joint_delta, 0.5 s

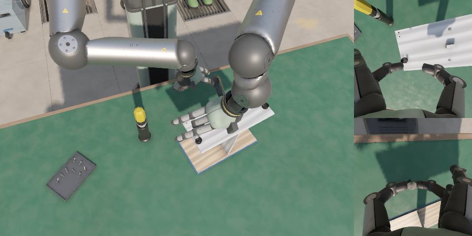R joints 59 19 -93 101 -70 -17 74, 329 27 842, -20 23 -95, 1 97 23, 15, tips 0 -20 129, 23 82 143, 0 13 131, -23 83 143. L joints 95 -3 -115 51 -72 34 52, 591 -27 1011, -21 -15 -97, 7 98 -16, 36, tips 0 27 128, 23 -103 129, 0 -26 130, -23 -102 129. Torso joints 845. Base. Camera 863 -233 1634, -46 18 -87, 33 94 2

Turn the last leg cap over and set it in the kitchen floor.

R483611639490535735522485t500503499i500500500m500495498r500500500 L442780661674529574723501t500500500i500500500m500500500r500500500 T495 B500500500
